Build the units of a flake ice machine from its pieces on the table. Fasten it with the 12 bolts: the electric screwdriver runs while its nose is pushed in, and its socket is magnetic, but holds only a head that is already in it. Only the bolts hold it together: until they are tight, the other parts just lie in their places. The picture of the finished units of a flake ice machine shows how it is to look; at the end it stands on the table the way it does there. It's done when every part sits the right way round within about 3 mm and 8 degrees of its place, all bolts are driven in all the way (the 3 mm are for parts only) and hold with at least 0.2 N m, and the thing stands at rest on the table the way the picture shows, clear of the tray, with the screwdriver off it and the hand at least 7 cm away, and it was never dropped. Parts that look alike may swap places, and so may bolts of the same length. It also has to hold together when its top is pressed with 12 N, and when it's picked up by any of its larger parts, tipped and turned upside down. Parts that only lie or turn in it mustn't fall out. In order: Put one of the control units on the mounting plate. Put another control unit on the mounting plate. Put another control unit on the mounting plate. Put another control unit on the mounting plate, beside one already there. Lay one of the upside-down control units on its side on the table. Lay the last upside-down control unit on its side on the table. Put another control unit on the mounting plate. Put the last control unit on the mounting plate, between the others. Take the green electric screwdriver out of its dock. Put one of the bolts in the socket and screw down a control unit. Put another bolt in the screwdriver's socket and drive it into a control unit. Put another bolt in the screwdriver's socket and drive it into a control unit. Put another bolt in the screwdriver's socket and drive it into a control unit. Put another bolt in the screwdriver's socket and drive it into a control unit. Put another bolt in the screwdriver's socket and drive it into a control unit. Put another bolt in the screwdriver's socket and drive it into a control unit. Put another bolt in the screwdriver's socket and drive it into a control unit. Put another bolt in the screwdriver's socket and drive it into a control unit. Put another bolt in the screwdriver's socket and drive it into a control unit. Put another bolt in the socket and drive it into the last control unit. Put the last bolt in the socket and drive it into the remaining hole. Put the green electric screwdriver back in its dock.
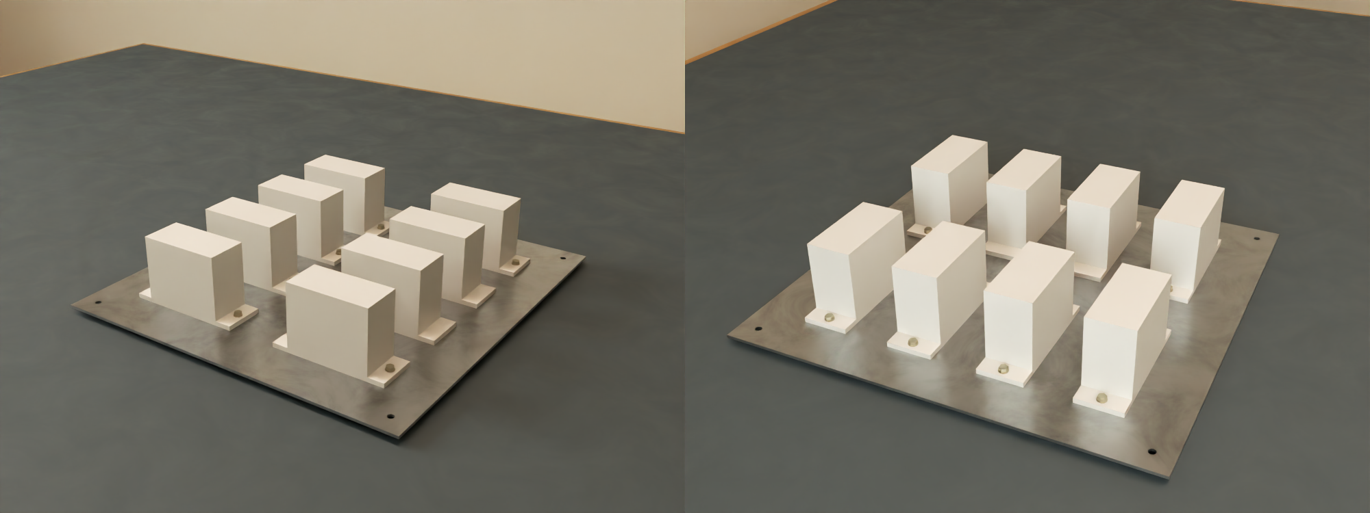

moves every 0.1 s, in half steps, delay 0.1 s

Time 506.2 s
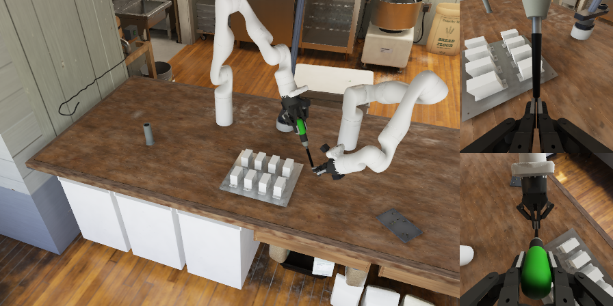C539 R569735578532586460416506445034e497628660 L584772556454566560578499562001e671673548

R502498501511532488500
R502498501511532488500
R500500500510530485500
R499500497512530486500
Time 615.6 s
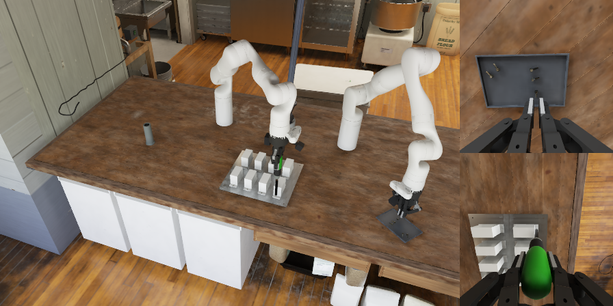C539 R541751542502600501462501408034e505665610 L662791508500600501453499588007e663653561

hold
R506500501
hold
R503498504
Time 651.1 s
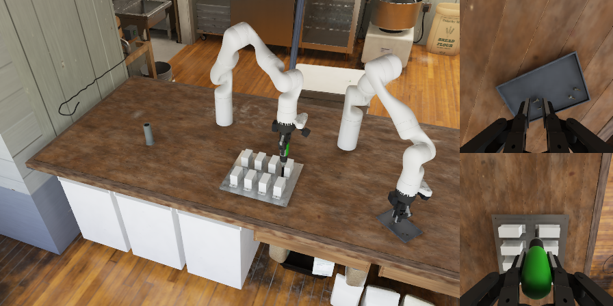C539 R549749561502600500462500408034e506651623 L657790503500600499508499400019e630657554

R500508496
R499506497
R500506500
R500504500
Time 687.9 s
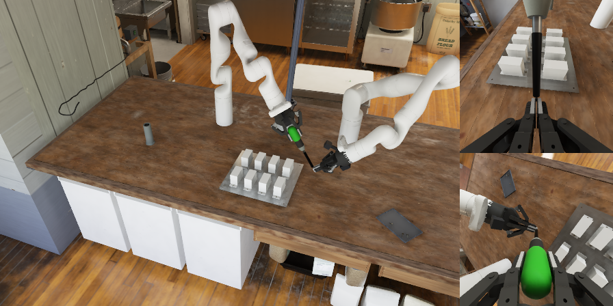C539 R562734567548586484412547490034e491635643 L586772558428566522528499596001e696668566

R502500501517532493500
R502500501516532495500
R502498501518530496500
R500500500516530495500
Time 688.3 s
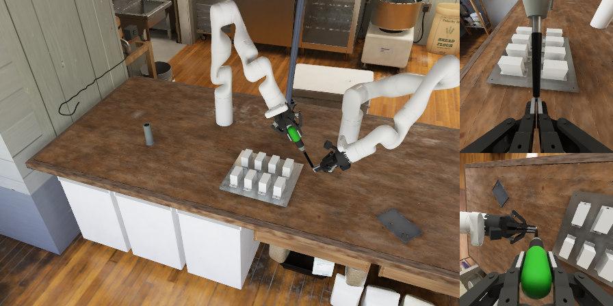C539 R563734567548586484415550516034e492635644 L586772558428566522528499596001e696668566

R501500498516528495500
R501500498509518496500
hold
hold
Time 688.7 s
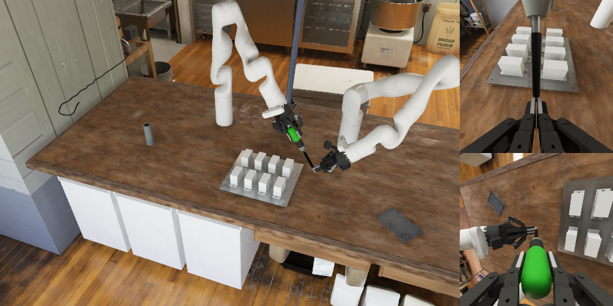C539 R563734566547587484420550534034e493634644 L586772558428566522528499596001e696668566

hold
R500500500500500500500e491502495
hold
hold
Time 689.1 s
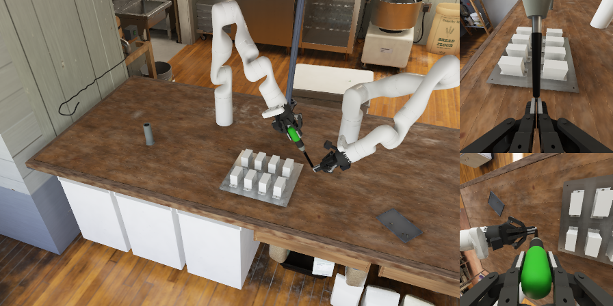C539 R563734566547587484420550534034e492635644 L586772558428566522528499596001e696668566

hold
hold
hold
hold
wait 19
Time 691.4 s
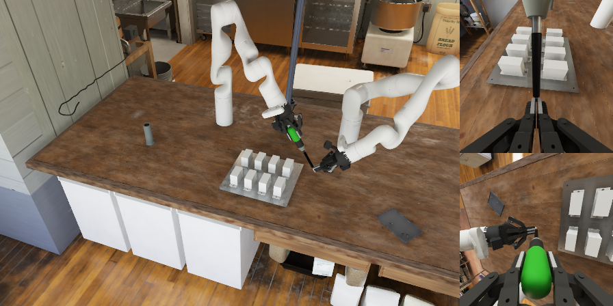C539 R563734566547587484420550534034e492635643 L586772558428566522528499596001e696668566

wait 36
L500500500500500500514
L500500500500500500505
hold
hold
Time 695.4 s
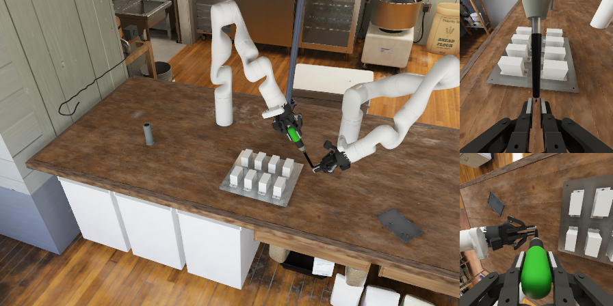C539 R563734566547587484420550534034e492635643 L586772558428566522528499596019e696668566

hold
hold
R496490503 L508500498
R488480505500498500500 L522502493
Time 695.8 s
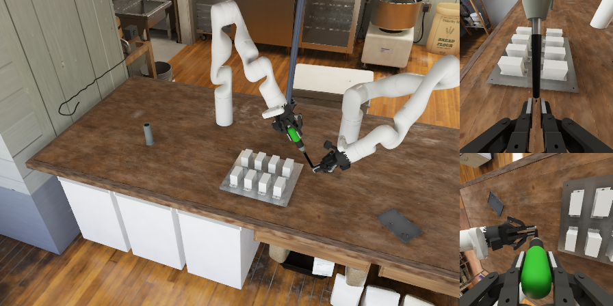C539 R563734566547587484420550534034e492635644 L586772558428566522528499596011e696668567

R486478506495490504500 L541504483
R488486505489476512500 L559506470504496497500
R494496506485460519500 L568508457512486490500
R495498504483452523500 L565510451525474479500
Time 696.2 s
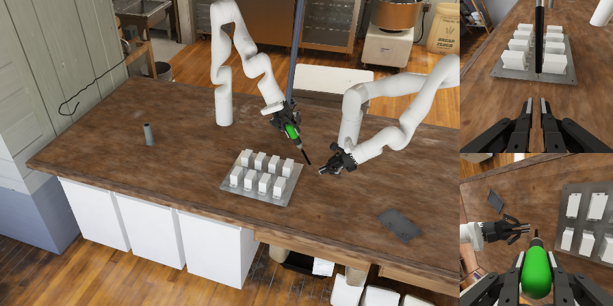C539 R560731568544589485414546522034e492634645 L595773554428566521526497597011e701667571

R495500502482448525500 L554508454533464472500
R496498503482446525500 L543506457535458469500
R496498503487444525500 L538506463532456469500
R494500503490444524500 L534508466531456471500
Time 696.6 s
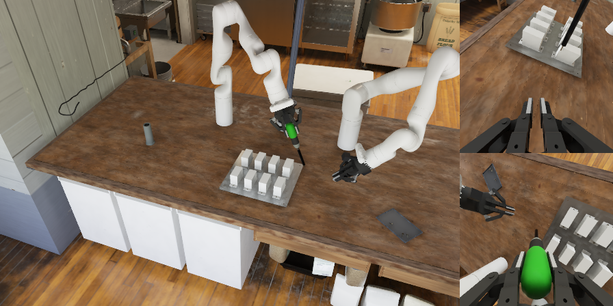C539 R559732569532594489406530482034e496636642 L606775544436575519497472596011e689657572

R495500504490444522500 L533508468528456472495
R495500504490444522500 L533504468526456473500
R496500503493442521500 L532504469523456474500
R496500503496442520500 L532504469523454474500
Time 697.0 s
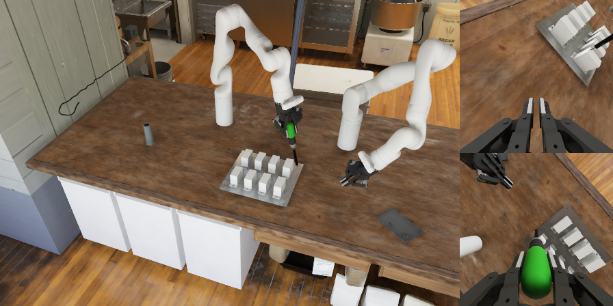C539 R557732570520598493418513444034e499639637 L613776537446583516461458582002e677650571

R495504502499444520500 L528504472522456476500
R497502505500444518500 L531502471519456476500
R497506505500448516500 L530504473517456477500
R495512504501458514500 L529504470515454476500
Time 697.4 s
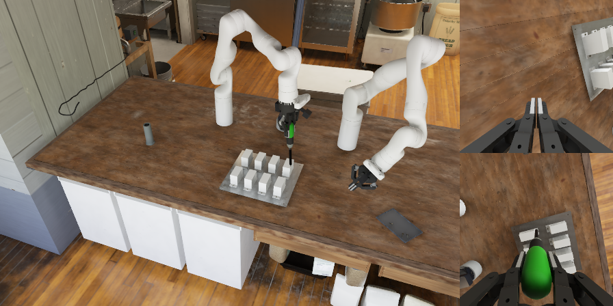C539 R555733571508600498447502415034e503643632 L620777531455589513430456557002e666646571

R497526505502472510500 L528506472515454476500
R498542504 L530506473514454478500
R496552503 L529506475511456479500
R499554502 L528504472509454480500
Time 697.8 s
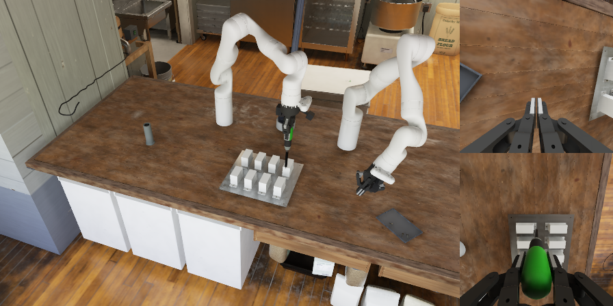C539 R554740572502600500462500408034e505645630 L626778525466593510410464525002e657645570

R499546502 L527504471509454480500
R501536503 L530504473509454480500
R499518502 L529504475508454481500
L530504473506452480500
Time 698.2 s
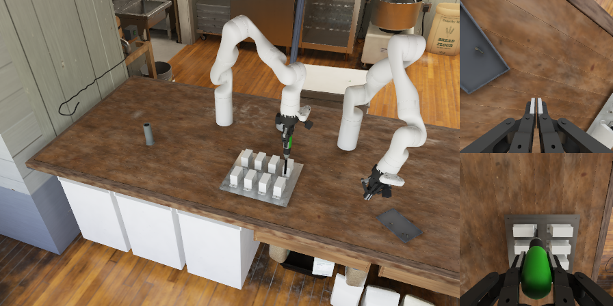C539 R554749572502600499461500408034e505646628 L632779519476597507403477491002e648644568

R500498500 L528504472503452481500
L527506474503452481500
L529506470501452480500
L530506469500452482500
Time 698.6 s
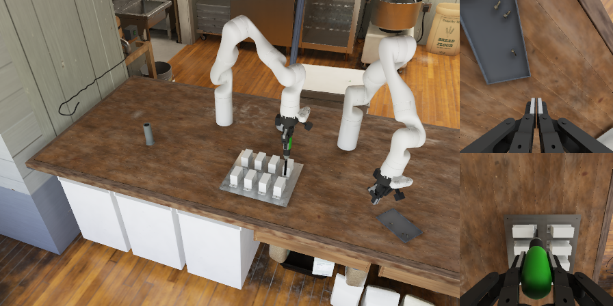C539 R554749572502600500461500408034e505646628 L638780514487599503410490457002e639645566

L536510462498454483500
L543518457497458485500
L539530462498470490500
L532538469498484495500
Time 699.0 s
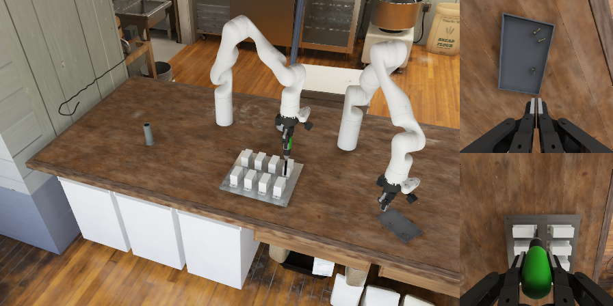C539 R554749572502600499461500408034e505646628 L646783506498600499427498431002e634650561

L521540482
L510534494
L504522497
hold
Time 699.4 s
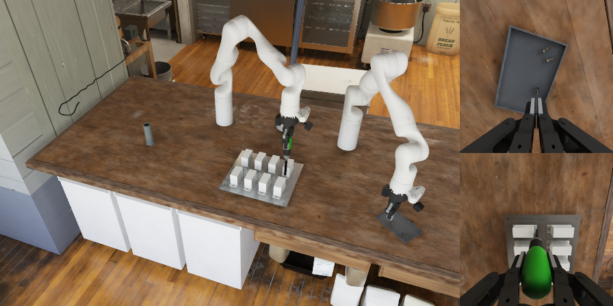C539 R554749572502600499461500408034e505646628 L650790503499600499430499428002e635655556

hold
hold
hold
hold
hold
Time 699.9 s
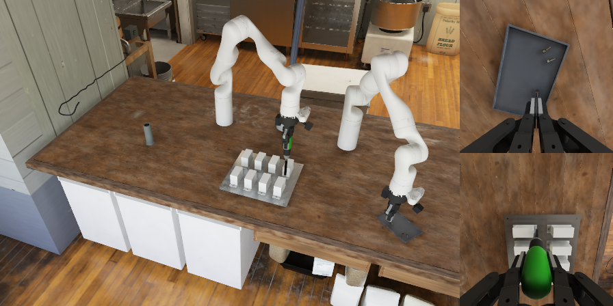C539 R554749572502600499461500408034e505646628 L650791503499600499430499428002e635655556

hold
hold
hold
hold
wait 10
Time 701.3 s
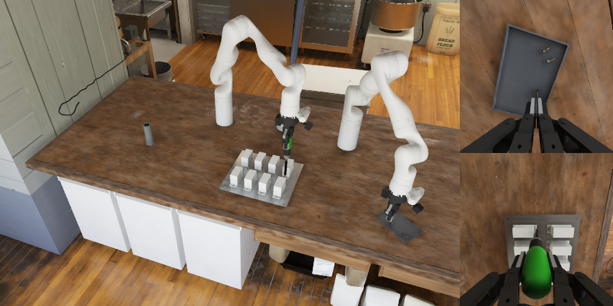C539 R554749572502600499461500408034e505646628 L650791503499600499430499428002e635655556

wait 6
R502502501
R503506504
R503508504
R501508503
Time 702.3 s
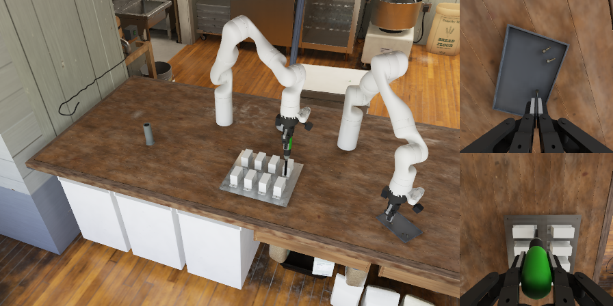C539 R554750573502600500461500408034e505646628 L650791503499600499430499428002e635655556

R501506503
R499506502
R500504500
hold
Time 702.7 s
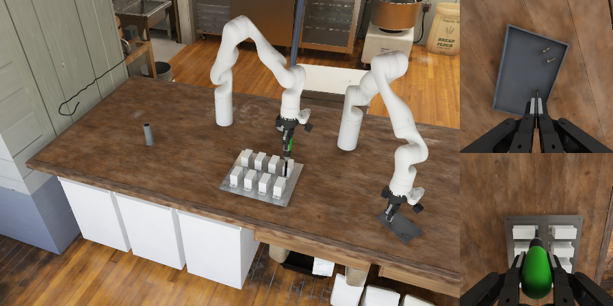C539 R554752573502600499461500408034e505647628 L650791503499600499430499428002e635655556

R499502502
R498500499
R499500497
R499500497
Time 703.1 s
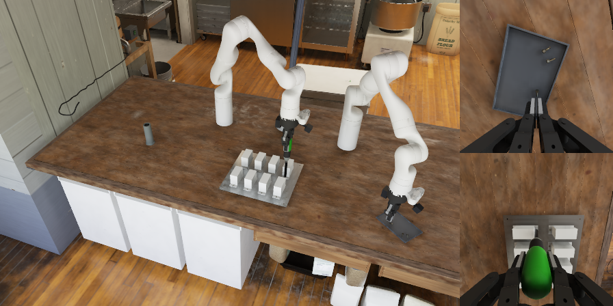C539 R554752573502600499462500408034e505647628 L650791503499600499430499428002e635655556

R501502498
R503502499
hold
R504502502
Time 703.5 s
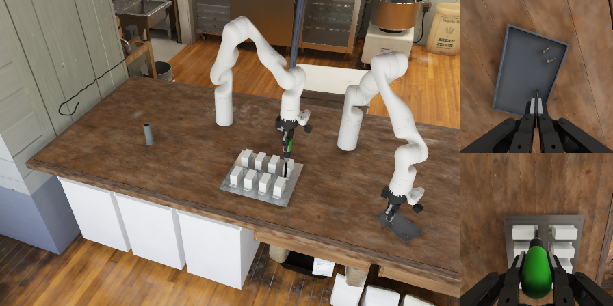C539 R554753573502600500461501408034e506647627 L650791503499600499430499428002e635655556

hold
R501502503
R498502504
hold
